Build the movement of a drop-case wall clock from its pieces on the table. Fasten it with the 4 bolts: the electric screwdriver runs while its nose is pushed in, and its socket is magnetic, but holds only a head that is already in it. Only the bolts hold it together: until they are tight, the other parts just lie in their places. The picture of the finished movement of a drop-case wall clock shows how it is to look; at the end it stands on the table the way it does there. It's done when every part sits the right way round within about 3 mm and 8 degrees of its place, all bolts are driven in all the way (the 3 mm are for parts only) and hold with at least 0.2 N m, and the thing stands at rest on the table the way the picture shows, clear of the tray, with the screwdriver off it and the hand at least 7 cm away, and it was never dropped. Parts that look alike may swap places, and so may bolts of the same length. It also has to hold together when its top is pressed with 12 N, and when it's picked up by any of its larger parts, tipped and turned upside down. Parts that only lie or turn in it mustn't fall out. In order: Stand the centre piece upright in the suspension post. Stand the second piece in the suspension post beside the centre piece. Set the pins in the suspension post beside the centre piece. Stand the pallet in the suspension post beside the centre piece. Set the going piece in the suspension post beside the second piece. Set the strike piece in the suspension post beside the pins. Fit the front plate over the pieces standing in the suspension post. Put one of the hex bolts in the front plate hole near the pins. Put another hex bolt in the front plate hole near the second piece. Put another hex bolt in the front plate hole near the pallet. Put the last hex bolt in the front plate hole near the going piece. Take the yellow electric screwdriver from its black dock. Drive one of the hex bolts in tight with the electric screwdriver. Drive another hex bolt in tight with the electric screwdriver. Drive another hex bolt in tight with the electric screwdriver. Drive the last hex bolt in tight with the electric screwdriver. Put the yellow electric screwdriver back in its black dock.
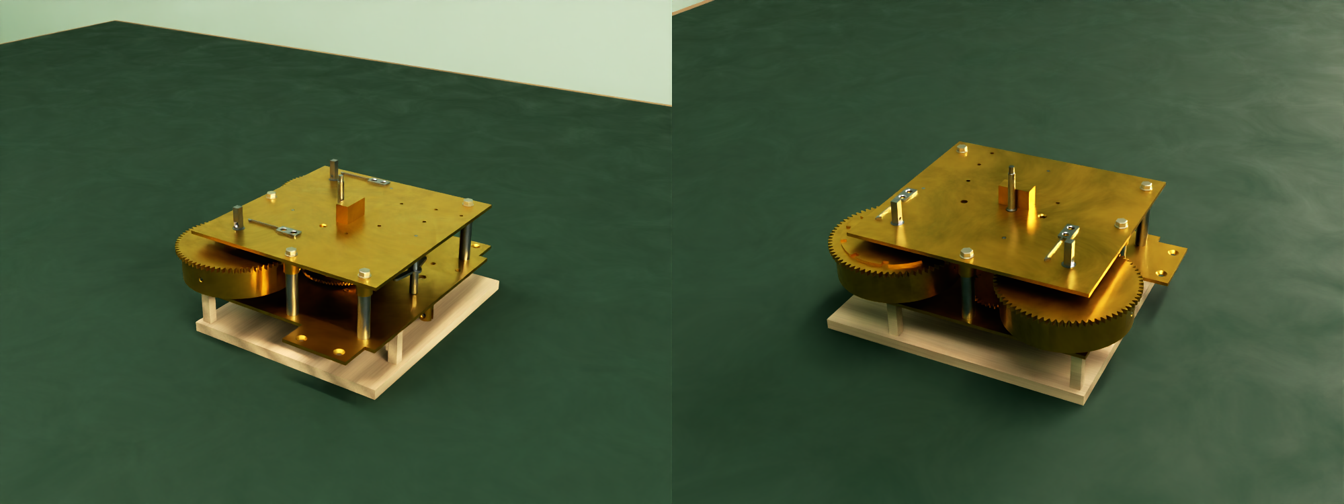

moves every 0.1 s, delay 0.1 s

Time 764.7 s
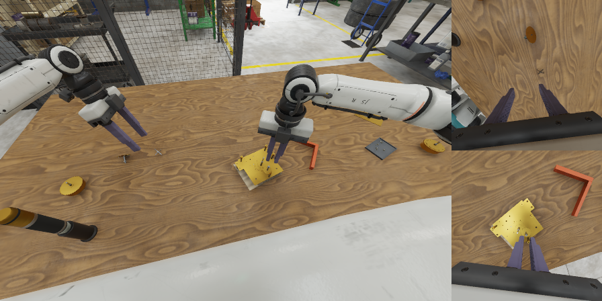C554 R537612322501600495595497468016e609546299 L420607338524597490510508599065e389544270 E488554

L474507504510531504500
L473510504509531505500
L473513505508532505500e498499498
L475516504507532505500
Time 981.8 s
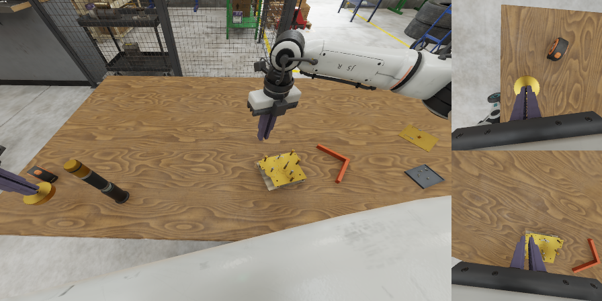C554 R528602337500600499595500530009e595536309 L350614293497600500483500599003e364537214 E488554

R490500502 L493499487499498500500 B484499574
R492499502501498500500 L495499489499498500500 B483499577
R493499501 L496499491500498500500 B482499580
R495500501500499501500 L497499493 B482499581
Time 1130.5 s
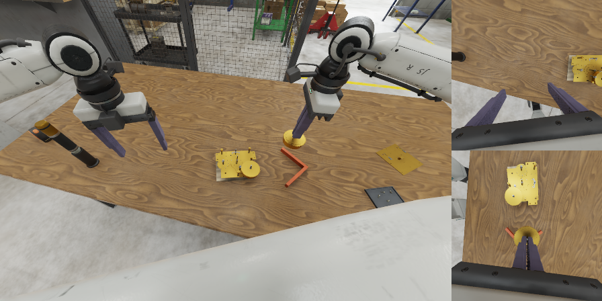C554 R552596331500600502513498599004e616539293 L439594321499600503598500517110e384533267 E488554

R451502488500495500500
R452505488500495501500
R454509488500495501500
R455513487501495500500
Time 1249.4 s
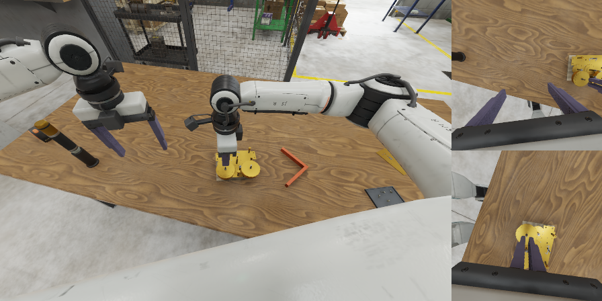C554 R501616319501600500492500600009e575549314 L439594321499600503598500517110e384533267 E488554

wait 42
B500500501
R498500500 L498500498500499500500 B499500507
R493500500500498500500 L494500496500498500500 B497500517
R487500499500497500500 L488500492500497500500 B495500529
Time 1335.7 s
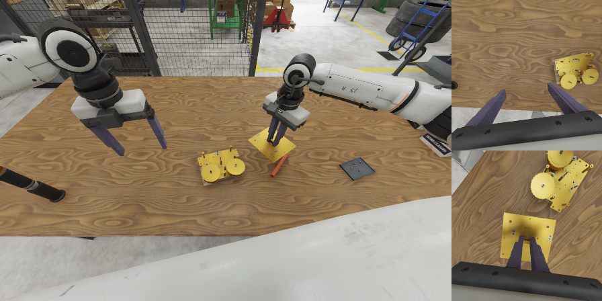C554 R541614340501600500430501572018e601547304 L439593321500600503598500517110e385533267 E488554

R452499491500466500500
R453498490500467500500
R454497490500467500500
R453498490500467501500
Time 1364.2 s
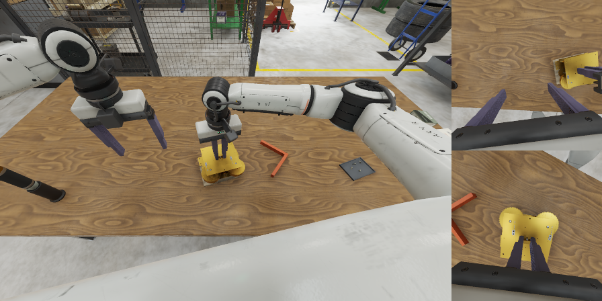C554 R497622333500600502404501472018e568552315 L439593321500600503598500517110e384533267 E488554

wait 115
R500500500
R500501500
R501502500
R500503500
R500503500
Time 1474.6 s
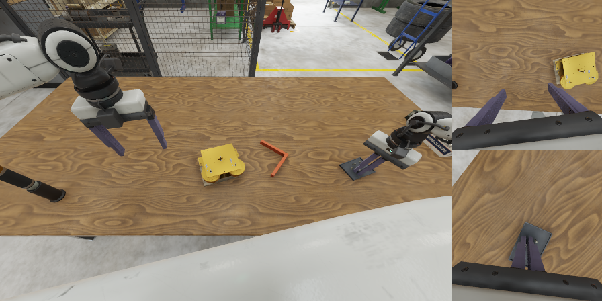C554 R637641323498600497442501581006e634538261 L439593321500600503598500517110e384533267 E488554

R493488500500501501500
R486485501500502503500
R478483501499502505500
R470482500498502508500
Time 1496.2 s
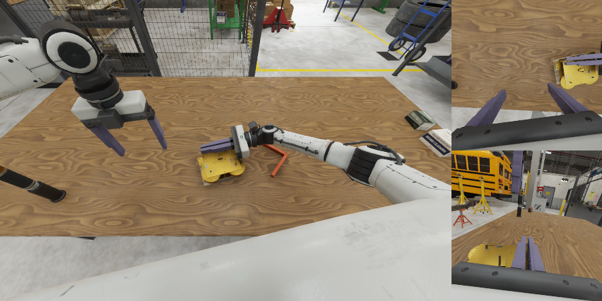C554 R477622337403518486486499599006e587580296 L439593321500600503598500517110e384533267 E488554

R501505500
R501506500
hold
hold
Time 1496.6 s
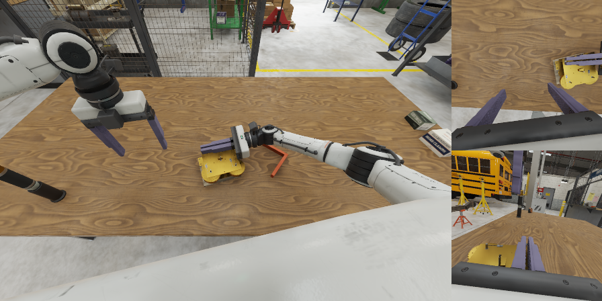C554 R477623337402517486486499599006e586580296 L439593321500600503598500517110e384533267 E488554

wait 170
R500504500
R500503500
R501503500
R502503499
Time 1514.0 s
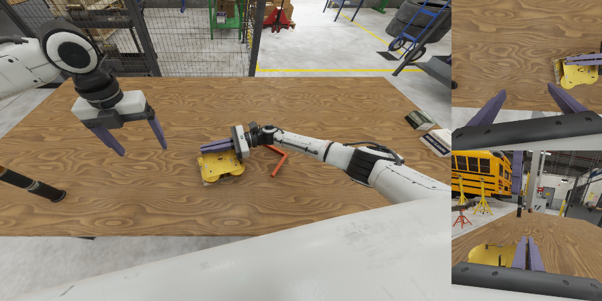C554 R477622337403518486486500599006e587580296 L439593321500600503598500517110e384533267 E488554

hold
hold
hold
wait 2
R501504500
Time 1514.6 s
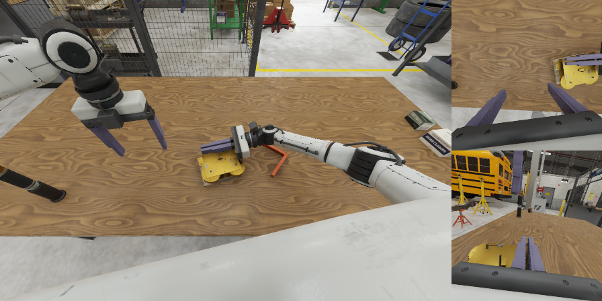C554 R477623336403518486486500599006e587580296 L439593321500600503598500517110e384533267 E488554

R501503501
R501502501
hold
hold
hold
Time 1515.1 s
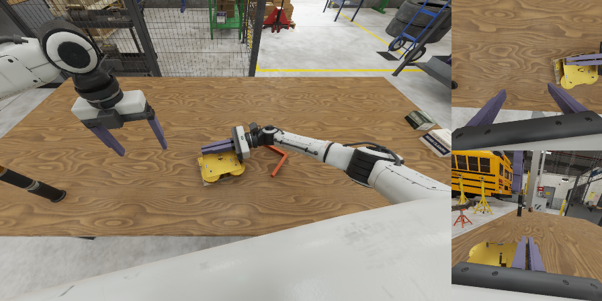C554 R477624337403518486486500599006e587580296 L439593321500600503598500517110e384533267 E488554

hold
R501502500
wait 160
R501501501500500500514
R501501501500500500506
R501501500500500499500
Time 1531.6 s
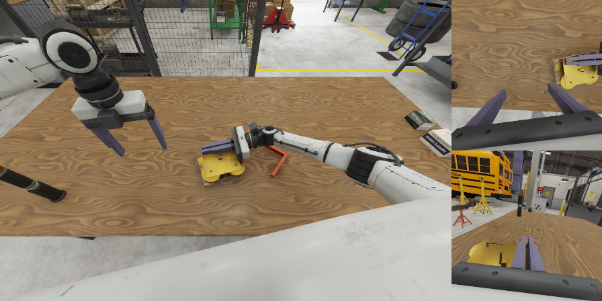C554 R478624337403518486486500599006e586581296 L439593321500600503598500517110e384533267 E488554

hold
hold
hold
hold
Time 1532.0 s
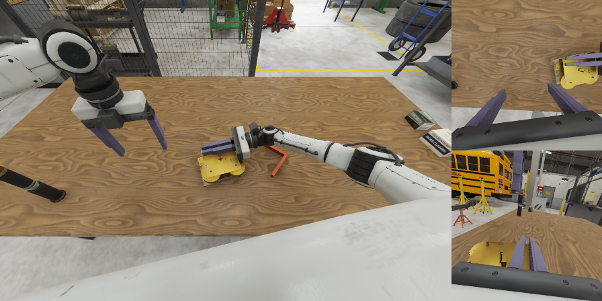C554 R478624337403519486486500599012e587580296 L439593321500600503598500517110e384533267 E488554

hold
hold
hold
hold
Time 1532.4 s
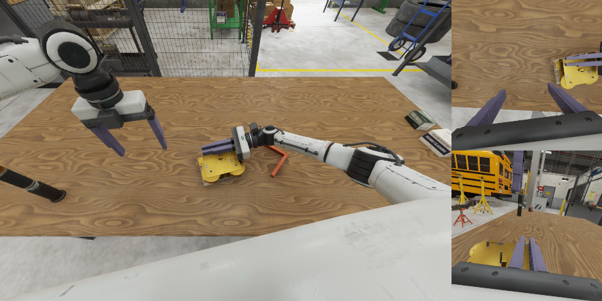C554 R478624336403519486486500599012e587580296 L439593321500600503598500517110e384533267 E488554

hold
hold
hold
hold
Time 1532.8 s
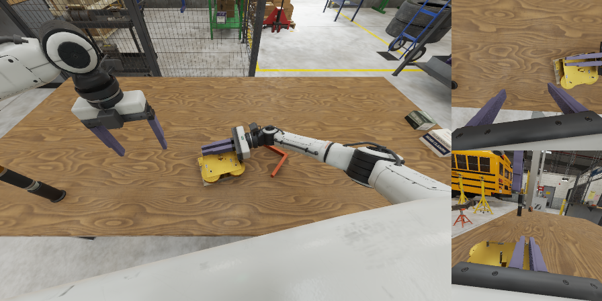C554 R478624336403519486486500599012e587580296 L439593321500600503598500517110e384533267 E488554

hold
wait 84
R502498501
R505496501499500499500
R511494500496501497500
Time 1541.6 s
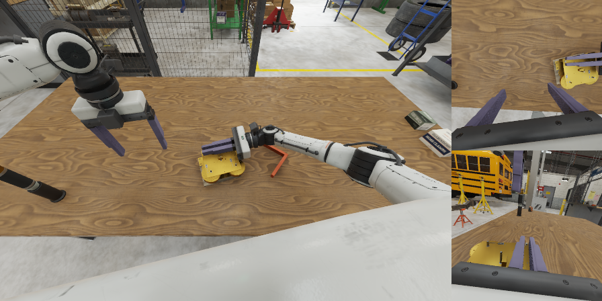C554 R479623337403519486486500599012e588579296 L439593321500600503598500517110e384533267 E488554

R518493499492502495512
R527492499487504493500
R534493500482506490500
R542492500478507487500e534465498
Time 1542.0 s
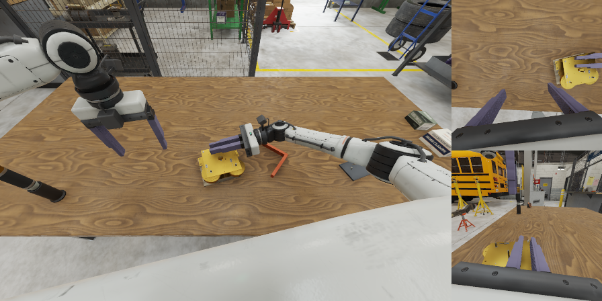C554 R490619336405527488493520598024e599572295 L439593321500600503598500517110e384533267 E488554

R548491498475509485500
R552491498474511484500
R552491498473512483500
R551493499474513483500
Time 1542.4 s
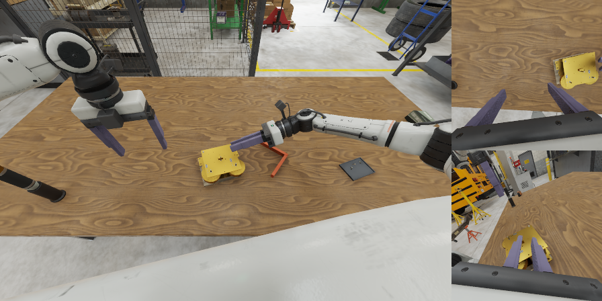C554 R511614336411545489518555582024e614555292 L439593321500600503598500517110e384533267 E488554

R551497499475515484500
R552500498476517484500
R552501498476518484500
R551502499477519484500
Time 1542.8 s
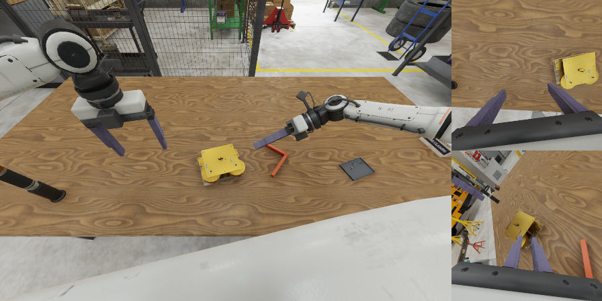C554 R533613336422562491551571549024e622544284 L439593321500600503598500517110e384533267 E488554

R550503501478520484500e510483488
R550502501479521484500
R551500500481522484500
R552501498482523484500
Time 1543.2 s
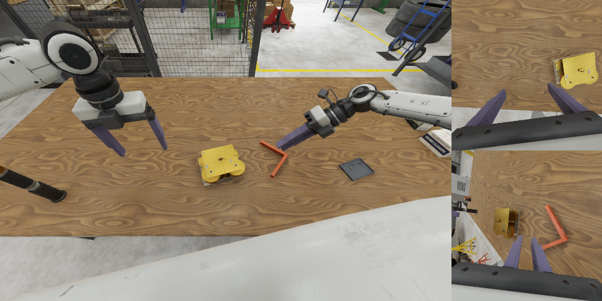C554 R554614337436576492576565506024e627538278 L439594321500600503598500517110e384534267 E488554

R552502498483525484500
R552504499484526485500
R552505499486526485500
R552505499487527485500
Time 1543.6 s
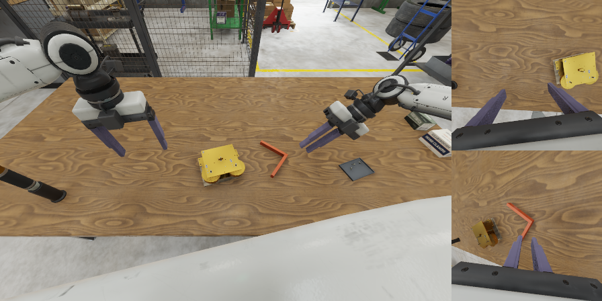C554 R577615338452588494582542462024e630536271 L439594321500600503598500517110e384533267 E488554

R553504498489528485500
R554506497490528485500
R553510496491529485500
R551513497493530486500
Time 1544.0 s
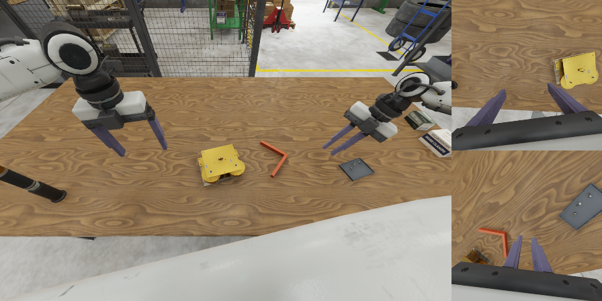C554 R600619338471596497563517424024e633536266 L439594321500600503598500517110e384533267 E488554

R550515497495529486500
R550517498496529486500
R549519500498529486500
R545520500499526488500
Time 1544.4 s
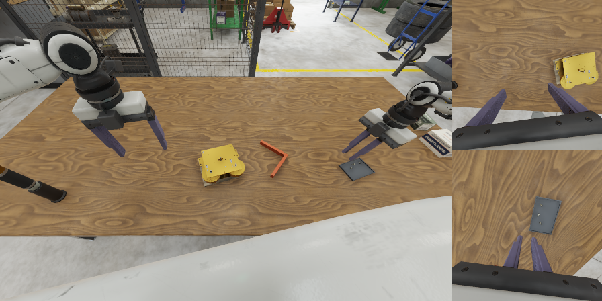C554 R623627338490600500525502403024e633536264 L439594321500600503598500517110e384533267 E488554

R540519498500522490500
R530516499500516492500
R521513500500511495500
R512511501500506497500
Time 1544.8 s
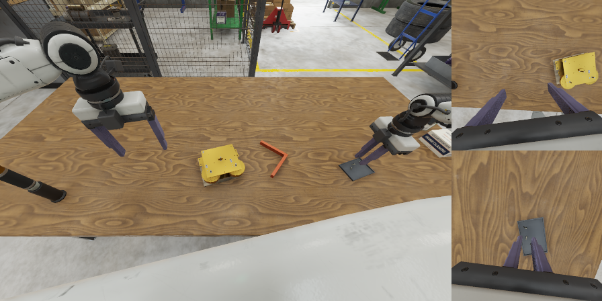C554 R638634337501600500500500400024e633538266 L439594321500600503598500517110e384533267 E488554

R505508500500503498500
R500505500
hold
hold
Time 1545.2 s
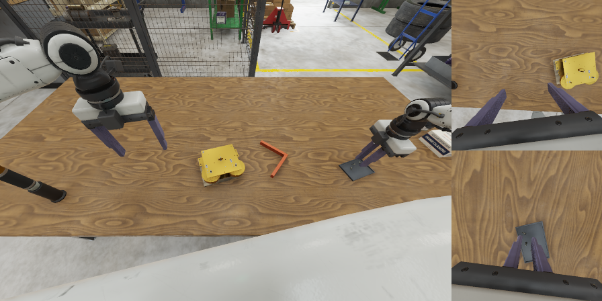C554 R639637337503600500497500400024e632538267 L439594321500600503598500517110e384533267 E488554

hold
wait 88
R500502500
R499504501500499500487
R498506500
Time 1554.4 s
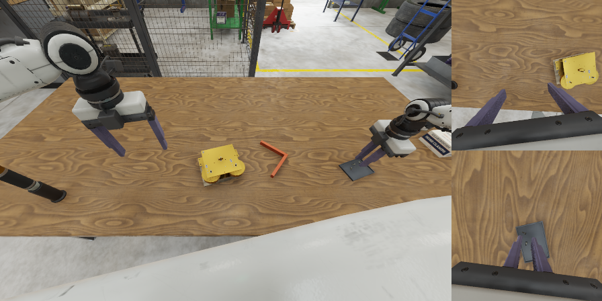C554 R639637338503600500497500400024e632538267 L439594321500600503598500517110e384533267 E488554

R499508500500499500500
R500509500500499500500
R500508500500499500500
R499506500
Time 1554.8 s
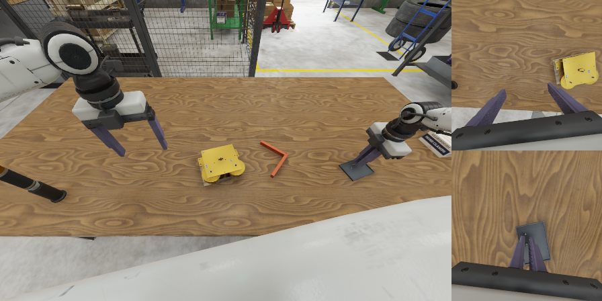C554 R638641337503600500499500400011e631539269 L439594321500600503598500517110e384533267 E488554

R499503501
hold
hold
R500501500500500500489
hold
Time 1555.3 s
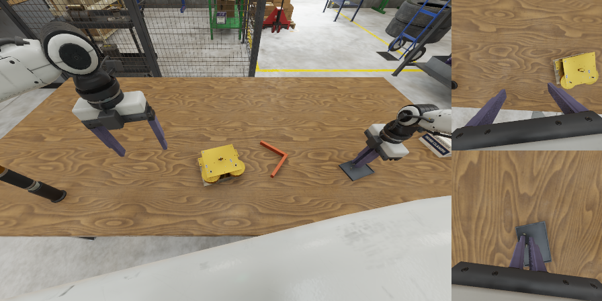C554 R638642338503600500499500400011e631539269 L439594321500600503598500517110e384533267 E488554

hold
hold
hold
hold
hold
R500500500
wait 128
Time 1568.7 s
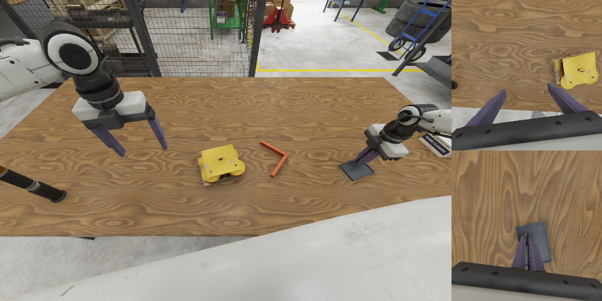C554 R638642338503600500499500400006e631539269 L439594321500600503598500517110e384533267 E488554

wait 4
R500499500
R500496500
R498493500501499501500
R493490499501496502500
R487489498501491504500
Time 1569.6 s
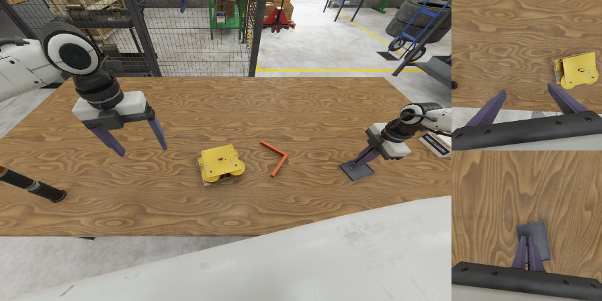C554 R637639337502600501502501400006e632538267 L439594321500600503598500517110e384533267 E488554

R478488497501486506500
R470489496501482508500
R462491495503477510500
R455494495504473513500
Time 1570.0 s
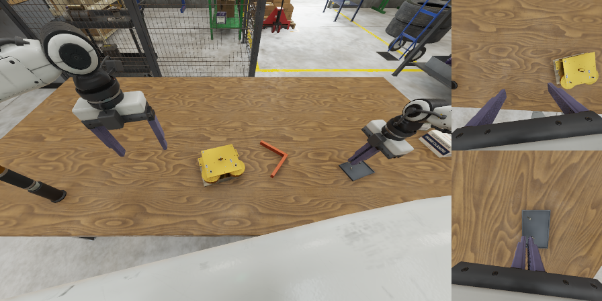C554 R623634335490599503529506404006e634537263 L439594321500600503598500517110e384533267 E488554

R452494494506471513500
R450494494507470513500
R449493493509470514500
R449493494510471514500
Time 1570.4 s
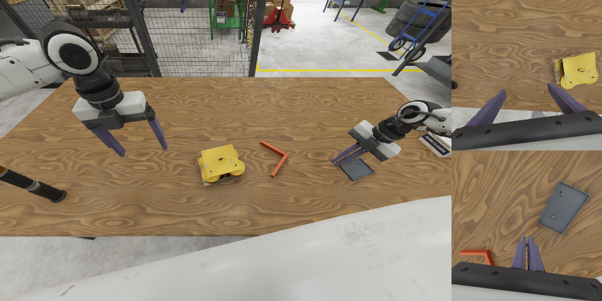C554 R601631332469595504565524428006e635537260 L439594321500600503598500517110e384533267 E488554

R450493495512472513500
R450493496513472513500
R451492496515473513500
R451492495517473513500
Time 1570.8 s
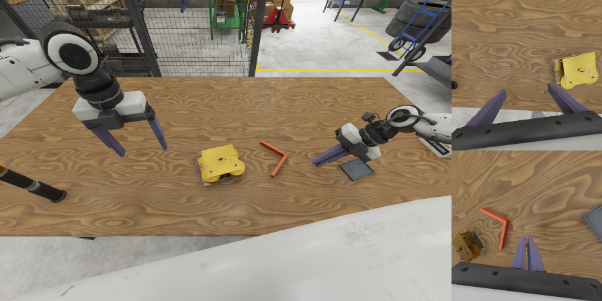C554 R579627329450586505581549467006e634537261 L439594321500600503598500517110e384533267 E488554

R451493493518474512500
R452494492519475512500
R452493493520477513500
R452492494522478513500
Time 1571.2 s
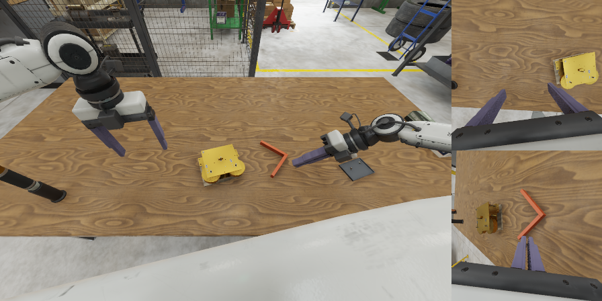C554 R558624324433574506574566514006e634538263 L439594321500600503598500517110e384533267 E488554

R451491495523478512500
R451491495524479512500e494505516
R452493495526481512500
R453494494527483512500
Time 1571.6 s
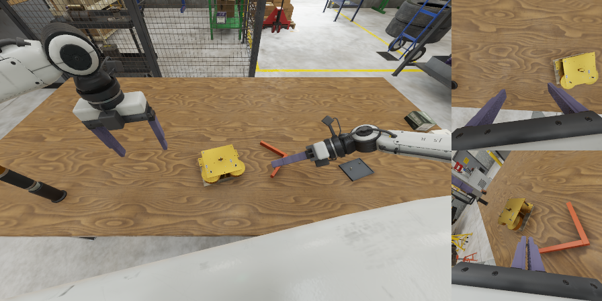C554 R537621321419558506550564558006e631542269 L439594321500600503598500517110e384534267 E488554

R452492493527484511500
R452490494528485511500
R453490493529487512500e489523514
R455491494529488512500
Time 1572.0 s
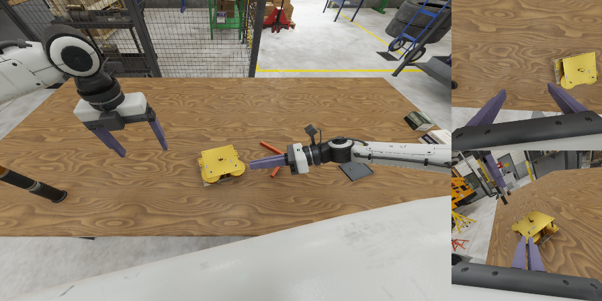C554 R517618317408540507524539589006e627550276 L439594321500600503598500517110e384534267 E488554

R459493495527490510500
R464497496524492509500
R471502497519495508500
R479506499514497505500
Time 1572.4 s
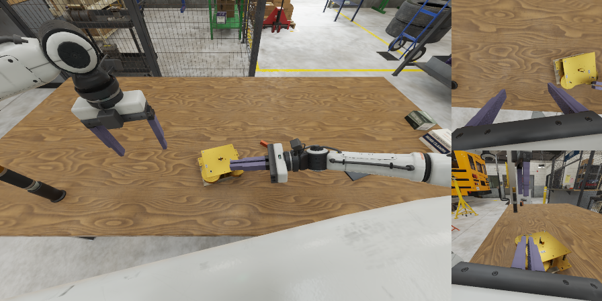C554 R501617316403524507509508599006e621563279 L439593321500600503598500517110e384533267 E488554

R488508499508498503500
R495507499504498501500
R498506500
R499504500
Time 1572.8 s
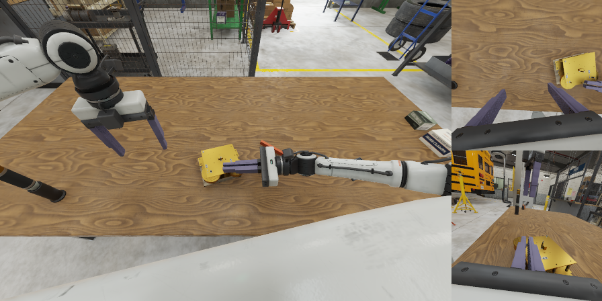C554 R498621315402520506506500600006e618568279 L439593321500600503598500517110e384533267 E488554

hold
hold
hold
R500500500
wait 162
R500501499
R500501498
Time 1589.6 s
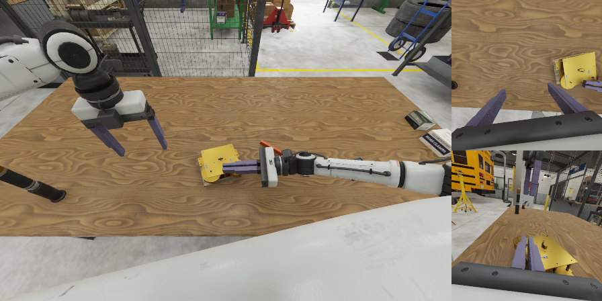C554 R498621315402521506506500600006e617568279 L439593321500600503598500517110e384533267 E488554

R500502498
hold
R499501500
R499501500
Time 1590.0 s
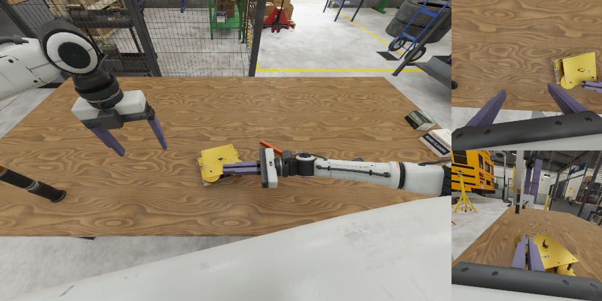C554 R498622315402521506506500600006e617569279 L439593321500600503598500517110e384533267 E488554

R500502500
R500502500
R500502500
R500503500
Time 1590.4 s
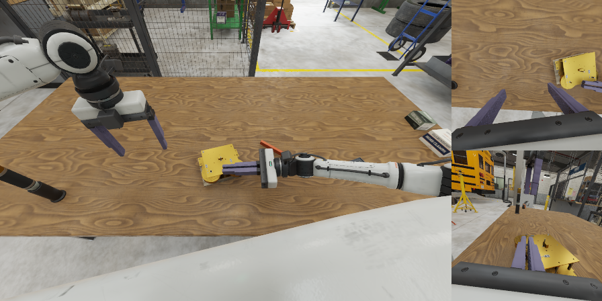C554 R498622315402520506506500600006e617569279 L439593321500600503598500517110e384533267 E488554

R501504500
R500505500500501499500
hold
hold
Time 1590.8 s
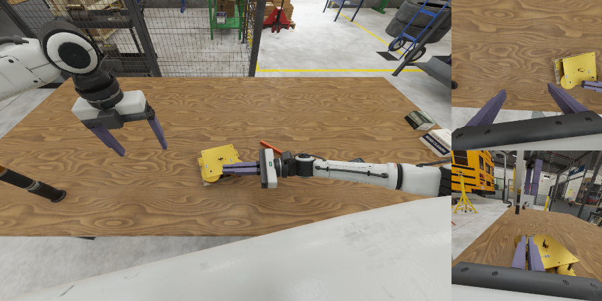C554 R498622315402520507507499600006e617570279 L439593321500600503598500517110e384533267 E488554

hold
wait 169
R500503499
R500501499
hold
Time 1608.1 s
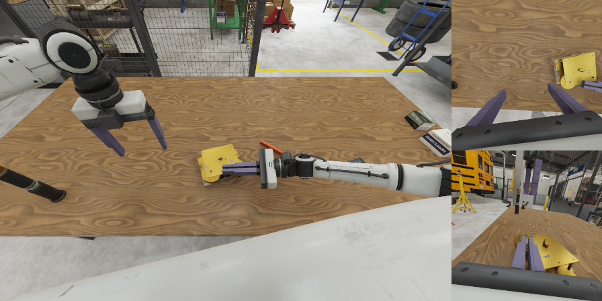C554 R498622315402521507507499600006e617569278 L439593321500600503598500517110e384533267 E488554

R501500500
hold
R501500501
R500501501
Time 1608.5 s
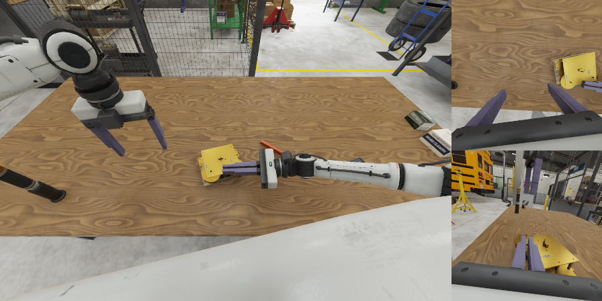C554 R498622315402521507507500600006e617569278 L439593321500600503598500517110e384533267 E488554

hold
R499503500
hold
R500502499
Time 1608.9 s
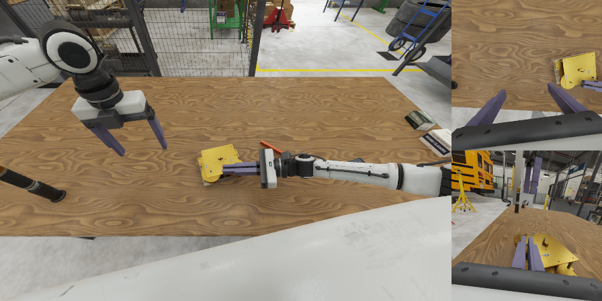C554 R498623315402521507507500600006e617569278 L439593321500600503598500517110e384533267 E488554

R500502499
hold
hold
hold
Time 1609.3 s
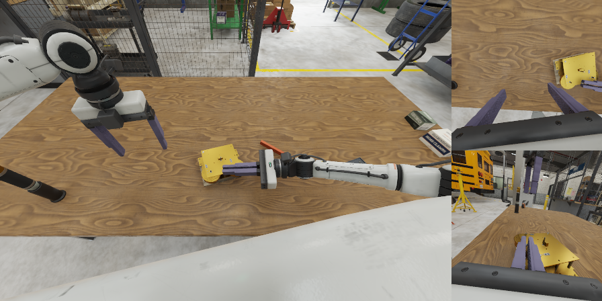C554 R498623315402521507507499600006e617570278 L439593321500600503598500517110e384533267 E488554

hold
hold
hold
hold
